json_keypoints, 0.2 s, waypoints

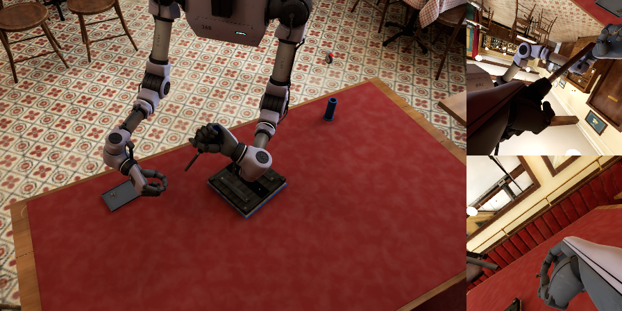R 524 -69 171, -31 89 -33, 94 33 1, 0, tips 16 40 108, 21 50 109, 5 44 70, -11 41 62, -27 38 56. L 470 19 388, 52 -65 56, 73 68 11, 0, tips 35 -64 103, 21 -39 66, 5 -38 67, -11 -33 62, -26 -31 59. Base. Camera 1147 357 1205, -61 -19 -77, -29 96 0
{"right": {"points": [561.0, -176.5, 210.5, 514.5, -72.6, 171.3, 533.4, -66.0, 171.5], "thumb": [15.7, 39.9, 108.0], "index": [21.1, 50.2, 109.2], "middle": [5.0, 43.8, 70.3], "ring": [-11.5, 41.0, 62.2], "little": [-27.3, 38.5, 56.3]}, "left": {"points": [407.8, 97.2, 321.2, 477.2, 26.0, 389.1, 462.7, 12.4, 386.9], "thumb": [34.5, -64.2, 103.1], "index": [21.3, -39.0, 65.9], "middle": [5.0, -38.2, 66.6], "ring": [-10.8, -33.1, 62.3], "little": [-25.7, -31.2, 59.0]}, "base": [0.0, 0.0, 0.000]}

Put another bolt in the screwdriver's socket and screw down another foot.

{"right": {"points": [552.7, -162.8, 207.0, 515.7, -51.0, 182.0, 535.1, -46.7, 180.4], "thumb": [16.9, 41.9, 106.9], "index": [21.2, 46.9, 107.1], "middle": [5.0, 43.8, 69.6], "ring": [-11.5, 41.0, 61.8], "little": [-27.2, 38.1, 55.5]}, "left": {"points": [409.2, 84.5, 331.7, 474.6, 14.1, 404.4, 459.8, 0.9, 402.1], "thumb": [34.4, -64.3, 101.7], "index": [20.3, -45.7, 58.9], "middle": [8.0, -46.1, 55.7], "ring": [-9.7, -42.0, 54.6], "little": [-25.7, -41.3, 47.2]}, "base": [0.1, -0.4, 0.000]}
